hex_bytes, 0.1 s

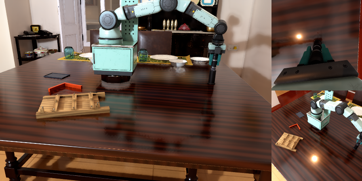R 493 295 1394, 2 98 20, 99 1 -13, 34. Camera 429, 0 33 94, 100 -1 0

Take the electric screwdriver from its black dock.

825800750800800800BE2
